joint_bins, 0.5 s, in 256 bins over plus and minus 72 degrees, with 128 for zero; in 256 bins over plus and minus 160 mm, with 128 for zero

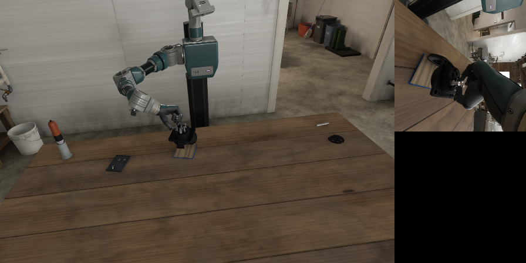R joints 80 47 -74 72 130 -90 -132, 576 -158 166, 33 48 -82, -82 57 0, 5, tips 18 32 106, 18 62 107, 6 43 72, -10 40 64, -22 39 56. Torso joints 604. Base. Camera 1514 -135 761, -83 6 -56, 11 99 -6

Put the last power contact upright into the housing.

131 128 130 128 128 125 131 15 128 128 128 128 128 128 128 128 129 128 128 129 128 128 129 128 128 128 128
